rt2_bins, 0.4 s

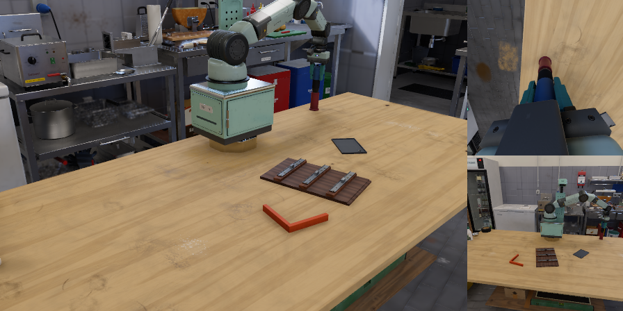R -82 601 162, -1 0 -100, 93 38 -1, 36. Camera 1220 -1065 647, -69 60 -40, 66 75 0

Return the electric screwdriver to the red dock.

0 128 128 128 128 128 128 97
